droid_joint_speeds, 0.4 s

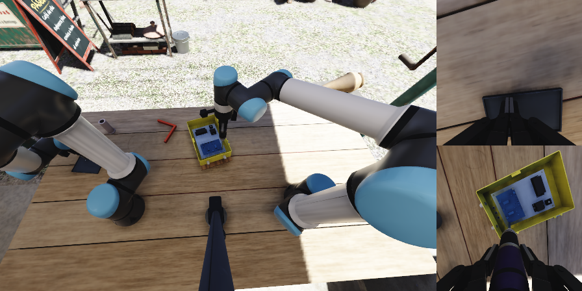R joints 35 -4 111 107 90 -46, 346 -53 233, 0 0 -100, 99 -14 0, 44. L joints -64 6 135 141 90 -79, 355 711 42, 0 0 -100, -26 -97 0, 0. Camera -94 -4 847, 50 -3 -87, -6 -100 0

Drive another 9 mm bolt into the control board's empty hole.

[0.00, 0.01, 0.04, 0.04, 0.00, 0.00, 0.59, 0.00, 0.00, 0.00, 0.00, 0.00, 0.00, 1.00]
